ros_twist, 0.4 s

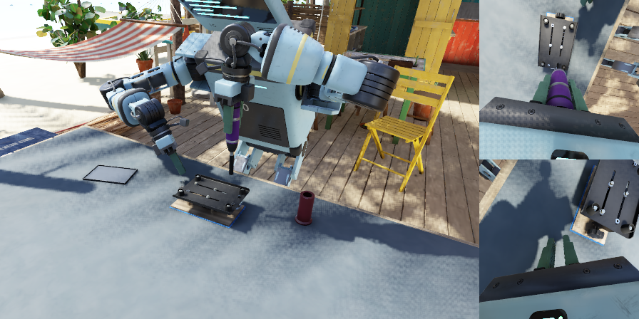R 407 -94 47, 0 54 -84, 75 56 36, 17. L 456 117 266, 0 -5 -100, -100 1 0, 33. Base. Camera 1107 476 566, -78 -40 -47, -47 88 4

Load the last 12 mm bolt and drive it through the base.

right_twist: {linear: {x: 0.000, y: 0.004, z: 0.004}, angular: {x: -0.24, y: -0.67, z: 1.21}}
right_gripper: {position: 0.017}
left_twist: {linear: {x: 0.000, y: 0.000, z: 0.000}, angular: {x: 0.00, y: 0.00, z: 0.00}}
left_gripper: {position: 0.000}
cmd_vel: {linear: {x: 0.000, y: 0.000}, angular: {z: 0.000}}
